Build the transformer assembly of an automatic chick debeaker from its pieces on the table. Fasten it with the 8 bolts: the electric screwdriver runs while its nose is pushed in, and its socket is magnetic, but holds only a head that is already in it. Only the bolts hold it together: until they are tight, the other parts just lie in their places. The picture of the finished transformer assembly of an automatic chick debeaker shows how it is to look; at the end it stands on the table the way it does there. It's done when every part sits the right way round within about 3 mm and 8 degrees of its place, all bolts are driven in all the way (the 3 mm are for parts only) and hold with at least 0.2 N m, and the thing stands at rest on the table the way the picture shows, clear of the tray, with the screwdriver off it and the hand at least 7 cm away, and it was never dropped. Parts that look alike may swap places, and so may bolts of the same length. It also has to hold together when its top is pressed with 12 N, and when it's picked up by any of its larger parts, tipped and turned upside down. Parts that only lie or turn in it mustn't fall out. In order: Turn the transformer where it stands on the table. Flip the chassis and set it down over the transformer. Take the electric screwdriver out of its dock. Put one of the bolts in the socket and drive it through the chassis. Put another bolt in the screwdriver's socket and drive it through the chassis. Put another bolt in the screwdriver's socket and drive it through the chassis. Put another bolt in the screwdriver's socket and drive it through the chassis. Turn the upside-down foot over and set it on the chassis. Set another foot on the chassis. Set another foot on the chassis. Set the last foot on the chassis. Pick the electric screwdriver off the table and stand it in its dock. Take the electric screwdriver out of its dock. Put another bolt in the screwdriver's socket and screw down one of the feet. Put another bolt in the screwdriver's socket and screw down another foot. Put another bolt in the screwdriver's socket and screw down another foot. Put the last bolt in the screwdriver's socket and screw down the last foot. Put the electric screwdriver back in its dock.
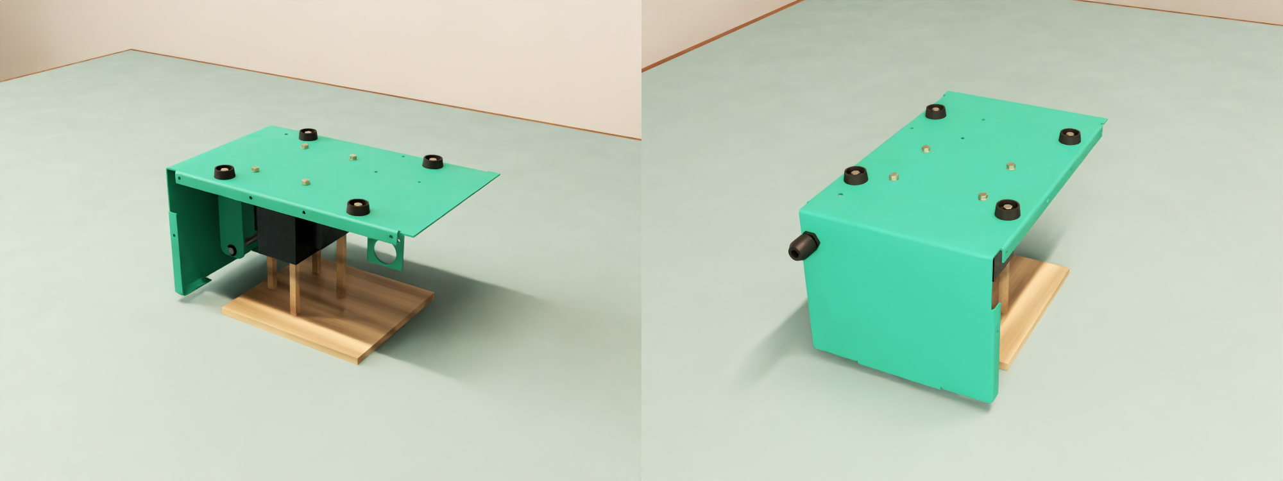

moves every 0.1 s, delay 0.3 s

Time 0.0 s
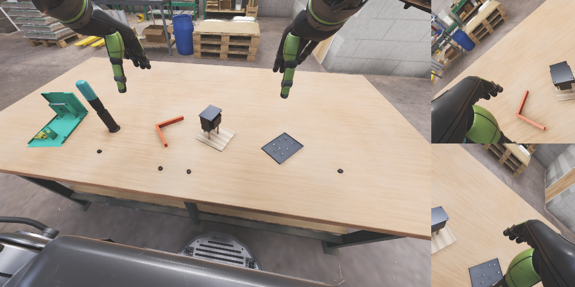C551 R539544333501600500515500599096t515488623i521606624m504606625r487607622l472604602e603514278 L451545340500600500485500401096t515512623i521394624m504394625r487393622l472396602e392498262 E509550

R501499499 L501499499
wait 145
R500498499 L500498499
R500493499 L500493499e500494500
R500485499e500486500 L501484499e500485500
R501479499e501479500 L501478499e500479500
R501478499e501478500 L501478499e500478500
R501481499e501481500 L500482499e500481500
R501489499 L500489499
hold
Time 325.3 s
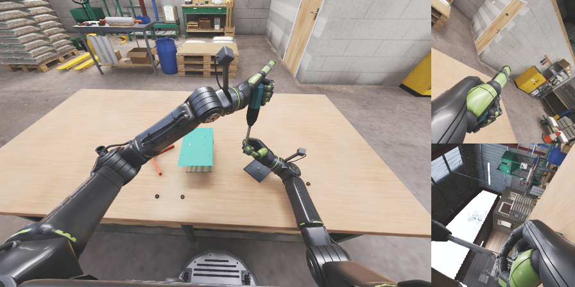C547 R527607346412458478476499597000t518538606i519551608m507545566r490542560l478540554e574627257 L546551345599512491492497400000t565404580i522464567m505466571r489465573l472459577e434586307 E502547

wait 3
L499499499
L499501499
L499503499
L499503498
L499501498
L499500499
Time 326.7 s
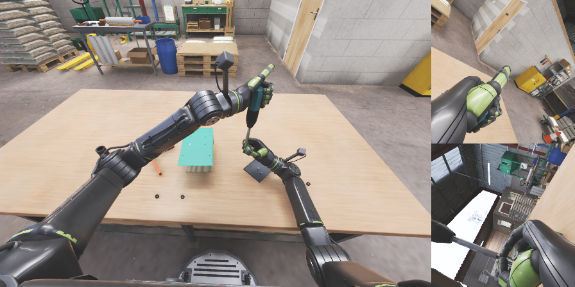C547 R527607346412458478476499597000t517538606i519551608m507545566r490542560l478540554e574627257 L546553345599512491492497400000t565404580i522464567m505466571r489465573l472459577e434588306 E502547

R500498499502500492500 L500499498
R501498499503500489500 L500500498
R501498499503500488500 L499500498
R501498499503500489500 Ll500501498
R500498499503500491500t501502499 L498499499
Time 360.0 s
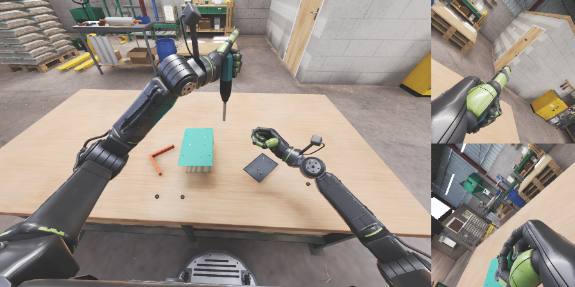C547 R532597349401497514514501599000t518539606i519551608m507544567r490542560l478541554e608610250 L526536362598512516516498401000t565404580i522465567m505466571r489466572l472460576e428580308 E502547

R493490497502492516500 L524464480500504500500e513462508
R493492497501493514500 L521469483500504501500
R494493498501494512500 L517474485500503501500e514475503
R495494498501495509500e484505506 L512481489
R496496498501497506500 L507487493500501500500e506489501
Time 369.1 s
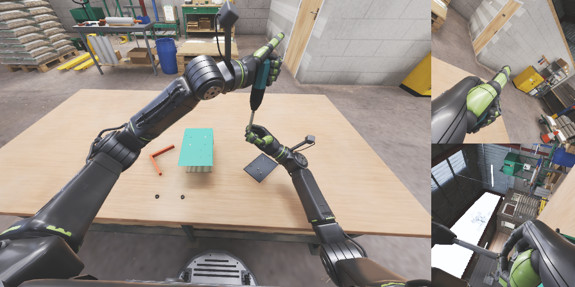C547 R528589346414455478476499597000t517539606i519551608m507544567r490542560l478541554e583623258 L547537345599513490490498400000t565404580i522465567m505466571r489466572l472460576e437576311 E502547

R501498499503500488500 L499500498
R500498499503500489500 L498500498
R500497499503500491500
R499498499502500494500
hold
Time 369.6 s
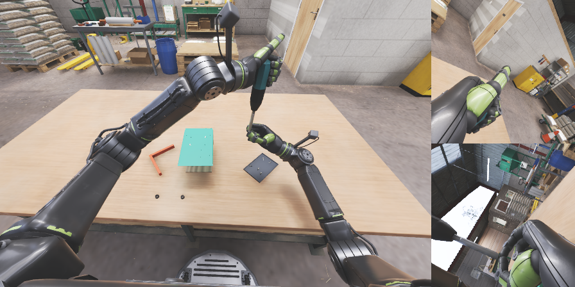C547 R528590346408469477476499597000t517539606i519551608m507544567r490542560l478541554e588620260 L547537345599513490490498400000t565404580i522465567m505466571r489466572l472460576e437576311 E502547

R499498499 L498498499
L498496499
L499494499
L499491498
L499489498
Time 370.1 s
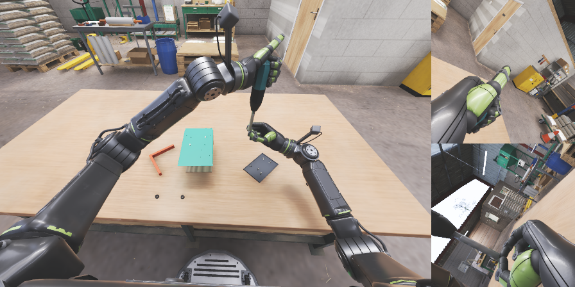C547 R528590346405478476476498597000t517539606i519551608m507544567r490542560l478541554e592618261 L547537345599513490490498400000t565404580i522465567m505466570r489466572l472460576e436576311 E502547

L499489498
Rt501502499 L499489498
Ri500498499 L498489498
hold
Rt500502499 L499496499
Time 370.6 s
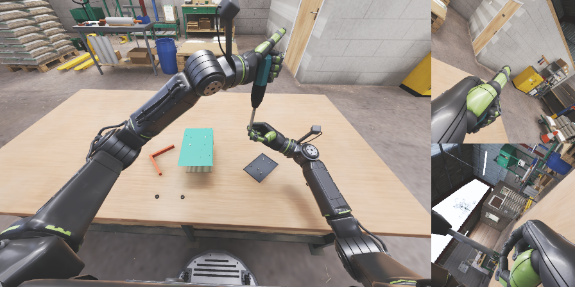C547 R528590346405478476476498597000t517539606i519550607m507544567r490542560l478541554e592618261 L547534345599512490490498400000t565404580i522465567m505466570r489466572l472460576e437574312 E502547

L499498499
R499499499
hold
hold
hold
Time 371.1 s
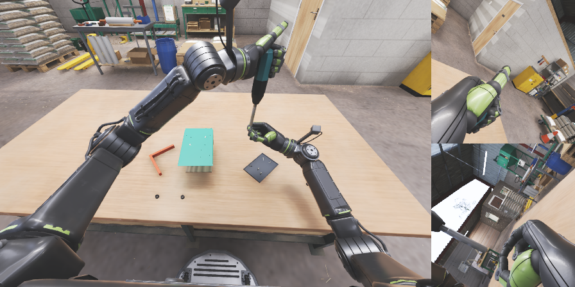C547 R528590346405478476476498597000t517539606i519550607m507544567r490542560l478541554e592618261 L547531345599513490490498400000t565404580i522465567m505466570r489466572l472460576e438572312 E502547

hold
hold
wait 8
L496500500
L492502502500499501500
L485505506500497501500e487503498
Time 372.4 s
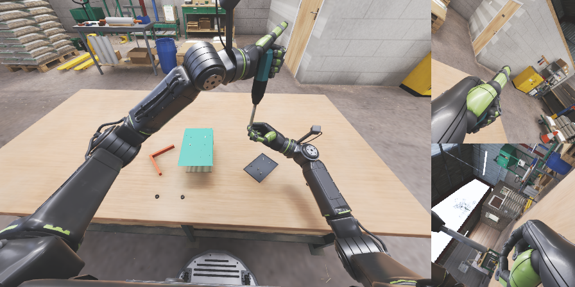C547 R528590346405478476476498597000t517539606i519550607m507544567r490542560l478541554e592618261 L547531345599513490490498400000t565404580i522465567m505466570r489466572l472460576e438572312 E502547

L478510510500496501500
R498500499500500499500 L471514514500495501500
R499503498500501497500 L465517518501494501500
R500508498501502494500 L462519520501493501500e470513488
R500513499502502490500 L462519519500493500500
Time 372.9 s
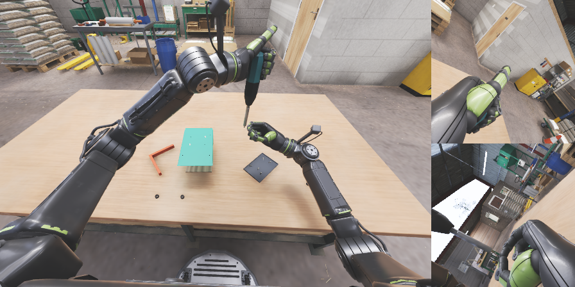C547 R528590346405478476476498597000t517539606i519550607m507544567r490542560l478541554e592618261 L541534348599513494494498400000t565404580i522465567m505466570r489466572l472460576e433574311 E502547

R500517499502503487500 L462519519500493501500
R501521499502505484500 L462521520500493501500e473510485
R501524498502505482500 L462520519500493501500
R501524498503505482500e517489497 L461520519500493501500
R500522498503504483500 L461519519500493501500r500499495
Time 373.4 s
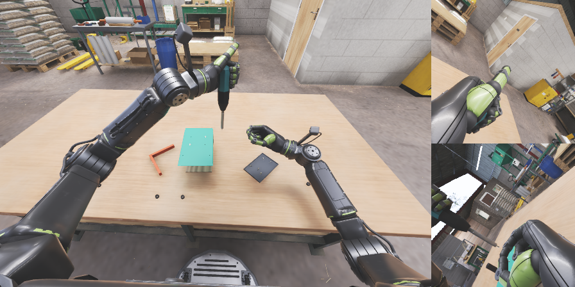C547 R529596346403492479479499598000t517539606i519550607m507544567r490542560l478541554e595616259 L521545360599513507507499400000t565404580i522465567m505466570r489466572l472460576e418582304 E502547

R500519499502504485500 L461519519500493501500
R500514499502503489500 L464519518500493501500e482505486
R500509499501502492500 L469518515500494500500
R500505498 L476516511500495500500
R500501499500501498500 L484513508500497501500
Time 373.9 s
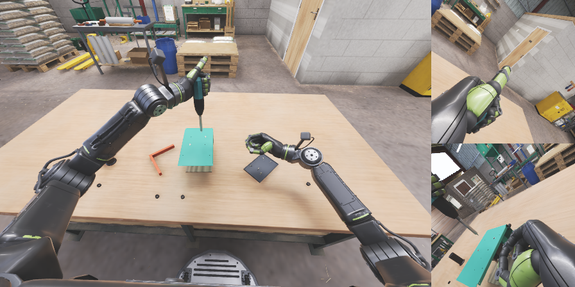C547 R529610346404524488488500599000t517539606i519550607m507544567r490542560l478541554e604611257 L500557371597513520520499402000t565404580i522465567m505466570r489466572l472460576e406587295 E502547

L492510503500498501500
L497507500
R500499498 L499505499e499499499
L500502499
L500500499
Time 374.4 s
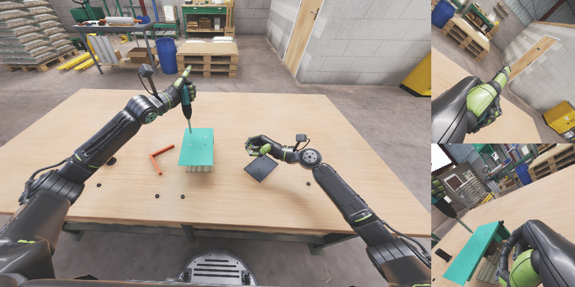C547 R529613346406531491490500600000t517539606i519550607m507544567r490542560l478541554e606610257 L489566378595512527527499404000t565404580i522465567m505466570r489466572l472460576e401590290 E502547

L500500498499500501500
hold
hold
hold
hold
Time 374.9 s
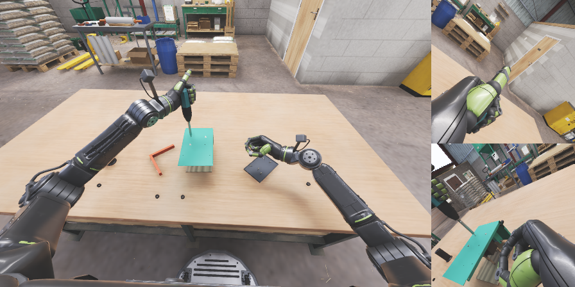C547 R529614346405531491490500600000t517539606i519550607m507544567r490542560l478541554e606610257 L489569378595512527528499404000t565404580i522465567m505466570r489466572l472460576e401590289 E502547

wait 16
L500499499
hold
L500499499
hold
hold
hold
hold
hold
hold
hold
hold
hold
hold
hold
hold
hold
hold
L500500499
L500501499
L500501498
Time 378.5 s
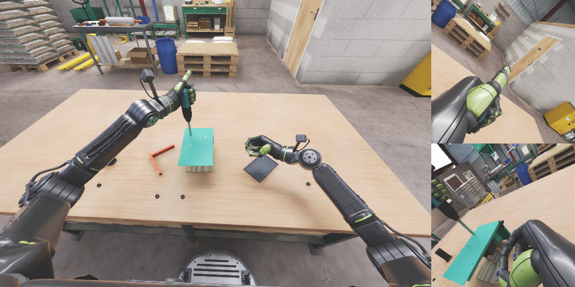C547 R529614346405531491490500600000t517539606i519550607m507544567r490542560l478541554e606610257 L489569378595513527528498404000t565404580i522465567m505466570r489466572l472460576e401590289 E502547

L500501498
hold
hold
hold
hold
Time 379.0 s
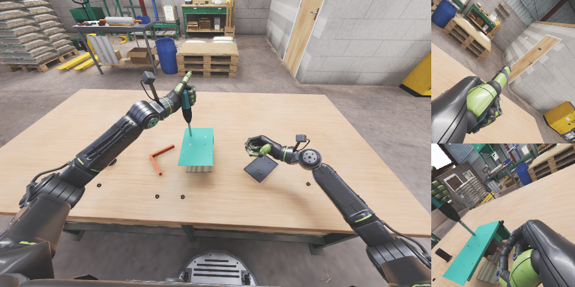C547 R529614346405531491490500600000t517539606i519550607m507544567r490542560l478541554e606610257 L489570378595513527528498404000t565404580i522465567m505466570r489466572l472460576e401591289 E502547

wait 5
L500499499
L500503499
L500507498
L500510498
L500510499
hold
L499508501
hold
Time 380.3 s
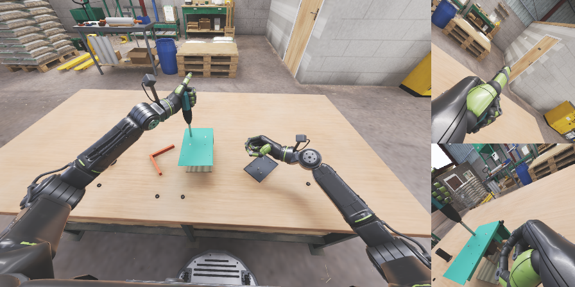C547 R529614346405531491490500600000t517539606i519550607m507544567r490542560l478541554e606610257 L489572378595513527528499404000t565404580i522465566m505466570r489466572l472460576e401592289 E502547

R499499500 L499507500
hold
hold
hold
hold
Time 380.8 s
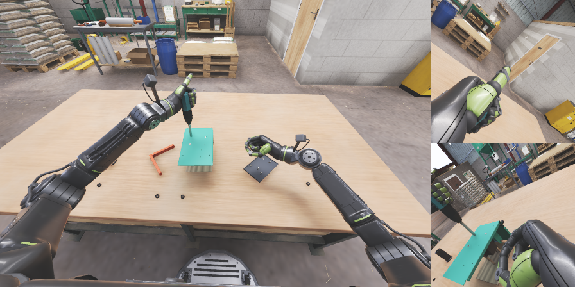C547 R529614347405531491490500600000t517539606i519550607m507544567r490542560l478541554e605610258 L489572378595514527528499404000t565404580i522465566m505466570r489466572l472460576e401592289 E502547

hold
hold
hold
hold
hold
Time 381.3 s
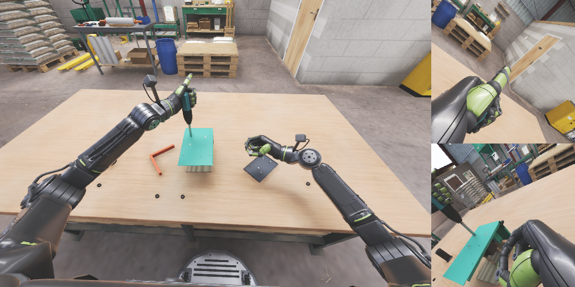C547 R529614347405531491490500600000t517539606i519550607m507544567r490542560l478541554e605610258 L489572378595514527528499404000t565404580i522465566m505466570r489466572l472460576e401592289 E502547

hold
hold
L499506499
hold
hold
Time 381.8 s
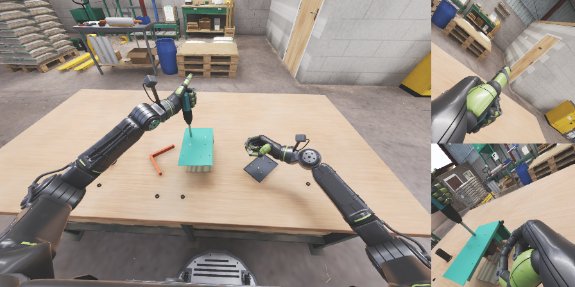C547 R529614347405531491490500600000t517539606i519550607m507544567r490542560l478541554e605610258 L489573378595514527528499404000t565404580i522465566m505466570r489466572l472460576e401592289 E502547

L499506500
hold
hold
hold
L498506499
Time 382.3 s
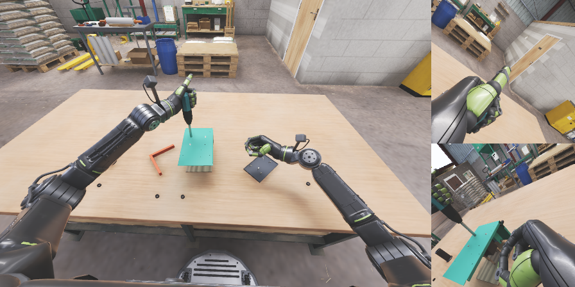C547 R529614347405531491490500600000t517539606i519550607m507544567r490542560l478541554e605610258 L489573378595514527528499404000t565404580i522465566m505466570r489466572l472460576e401592289 E502547

hold
L499506500
L499506500
Li500499495
hold
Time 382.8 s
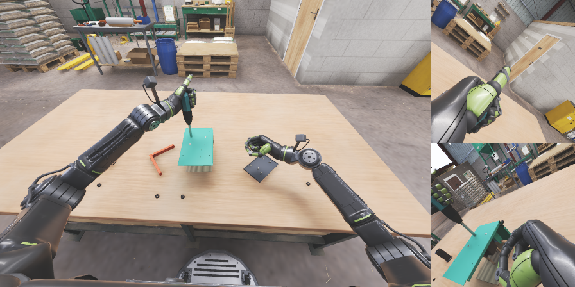C547 R529614347405531491490500600000t517539606i519550607m507544567r490542560l478541554e605610258 L489573378595514527528499404000t565404580i522465566m505466570r489466572l472460576e401592289 E502547

hold
hold
Le547555487
hold
hold
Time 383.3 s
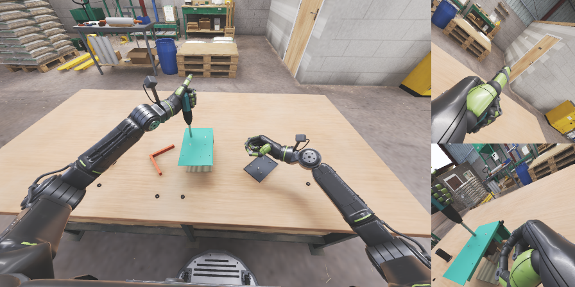C547 R529614347405531491490500600000t517539606i519550607m507544567r490542560l478541554e605610258 L489573378595514527528499404000t565404580i523465566m505466570r489466572l472460576e401592289 E502547

hold
hold
hold
hold
hold
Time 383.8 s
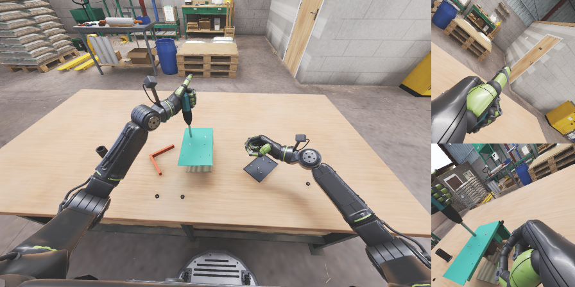C547 R529614347405531491490500600000t517539606i519550607m507544567r490542560l478541554e605610258 L488573378595514528528499404000t565404580i523465566m505466570r489466572l472460576e413605286 E502547

hold
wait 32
R500500499i500500499m500500501l501499501
R501501500501501498500t500498500i499505500m500499503r500500502l501499502 L499505499
R502504500501504494500t500493501i499510501m500499505r499501503l500498503 L499504499
R503506500500506491500t500491502i498511501m500501504r499501504l500498503 L499502499
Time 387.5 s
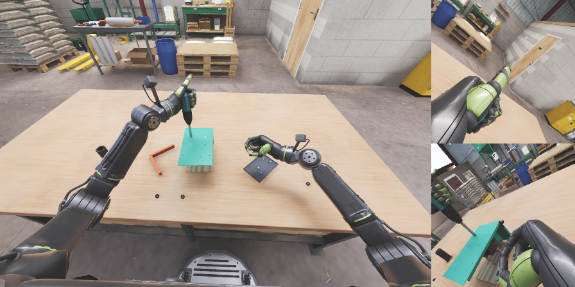C547 R529614347405531491490500600000t517539606i519550607m507544567r490542560l478541554e605610258 L488573378595514528528499404000t565404580i523465566m505466570r489466572l472460576e413605286 E502547

R505508500500508489500t500494501m500501503r500500502l500499503 L499499499
R507510500500509487500t500497500m500500502r500500502 L499496499
R508511500500510485500i500501500r500499501 L499491499
R508511501499510484500m499500502l500501501 L499486499
R508512501498510485500r500499501 L499481498
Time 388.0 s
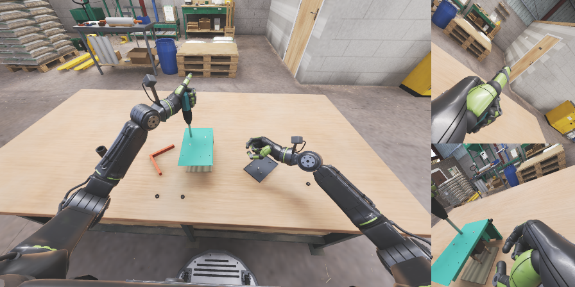C547 R532618347411545500500500600006t517532607i518562608m507544572r490542564l479538558e609607256 L488572378595514528528499404000t565404580i523465566m505466570r489466572l472460576e413605286 E502547

R508513501498511485500m500500501 L500483497
R508514501498511485500r500499501 L500486498
R508514501497511485500 L500489499
R508515502496510485500 L500493499
R508516502496510485500
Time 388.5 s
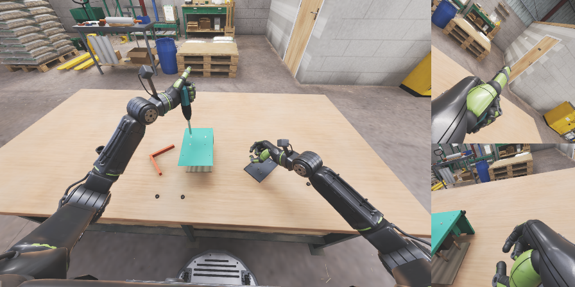C547 R537626349428568514520501598007t517531607i518563608m506544574r490541565l478539559e610607255 L489565378595513527528498404000t565404580i523465566m505466570r489466572l472460576e414603288 E502547

R508517502495511485500
R508517502494511486500
R507515502495510487500
R506514501495508489500
R505510500496506491500
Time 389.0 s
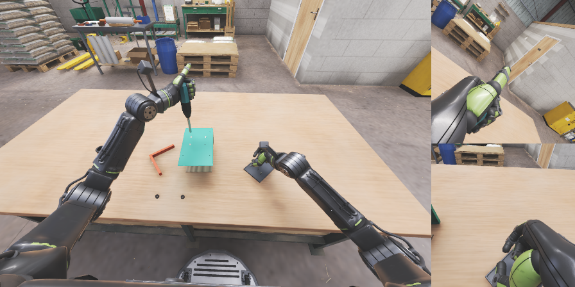C547 R543636350453586520539501592007t517531607i518563608m506544574r490541566l478539559e603612258 L489564378595513528528498404000t565404580i523465566m505466570r489466572l472460576e414602289 E502547

R503507500497504494500
R501503500498503496500
R500501499
hold
hold
